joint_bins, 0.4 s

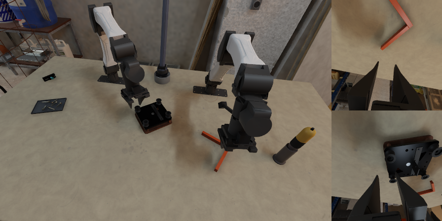R joints 40 15 91 56 90 -1, 349 -60 104, 24 20 -95, -66 75 -1, 40. L joints -3 35 57 70 92 3, 509 328 129, 31 5 -95, -11 99 1, 38. Camera 841 160 618, -68 -11 -73, -17 99 1

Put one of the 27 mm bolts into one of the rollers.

82 125 128 133 128 128 147 128 128 128 128 128 128 129
